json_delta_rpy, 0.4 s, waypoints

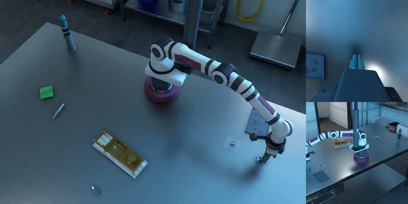R 161 559 19, 2 7 -100, 100 9 2, 2. Camera 804 348 1128, -52 -25 -82, -44 90 0

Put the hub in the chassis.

{"arm": {"position": {"x": 0.0, "y": 0.0, "z": 3.6}, "grip": 0.00}}
